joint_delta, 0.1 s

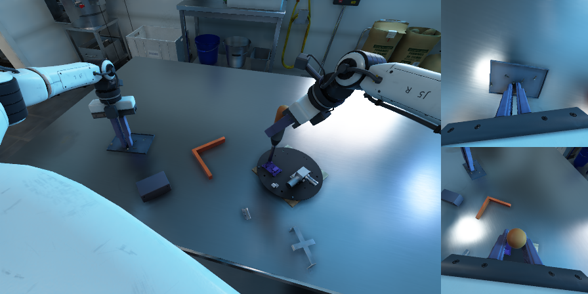R joints 94 -5 -108 48 -59 52 150, 590 148 921, 13 49 -86, 97 -26 0, 34. L joints 65 68 -84 48 -81 83 21, 388 610 777, -15 -14 -98, 69 -72 0, 10. Torso joints 353. Base. Head 33 47. Camera 136 43 1321, 57 37 -74, 54 -84 0

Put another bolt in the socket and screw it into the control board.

R496499498498498498498466 L499499500498500499499497 B500500500 E499500
